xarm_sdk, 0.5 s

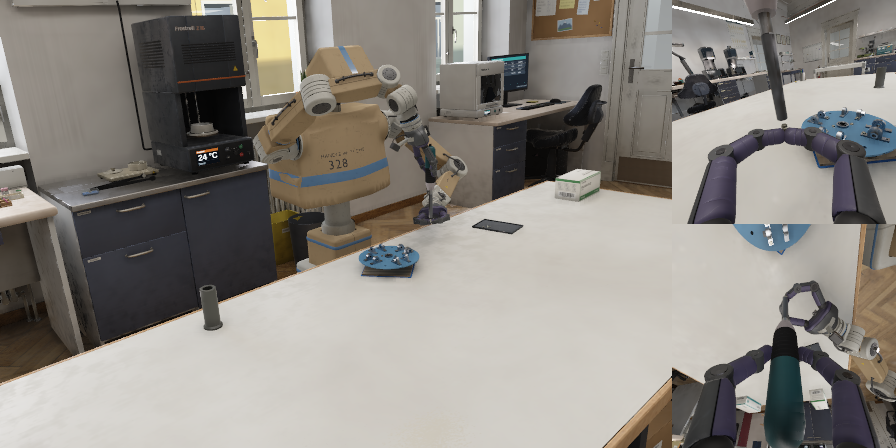R 453 11 269, 12 35 -93, -94 35 0, 24, tips 0 -19 145, 0 21 145. L 455 10 105, 62 -79 1, -78 -61 -11, 0, tips 0 7 129, 0 -6 130. Base. Camera 1536 -1216 643, -75 59 -31, 63 77 -7
right.set_servo_cartesian([452.6, 10.9, 268.8, 179.8, 21.7, -110.3])
right.set_gripper_position(161)
right.move_thumb(0.0, -19.4, 145.4)
right.move_index(0.0, 21.2, 145.5)
left.set_servo_cartesian([454.5, 10.1, 105.1, -87.3, -83.6, -144.6])
left.set_gripper_position(0)
left.move_thumb(0.0, 7.3, 129.4)
left.move_index(0.0, -5.5, 130.1)
base.move(0.0, 0.0, 0.0)

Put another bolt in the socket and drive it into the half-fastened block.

right.set_servo_cartesian([452.4, 10.7, 269.8, 179.7, 21.7, -110.4])
right.set_gripper_position(61)
right.move_thumb(0.0, 8.0, 132.3)
right.move_index(0.0, -18.8, 122.9)
left.set_servo_cartesian([455.3, 11.6, 110.6, -88.6, -73.1, -143.3])
left.move_thumb(0.0, 6.3, 129.4)
left.move_index(0.0, -0.7, 127.2)
base.move(0.0, -0.1, 0.0)
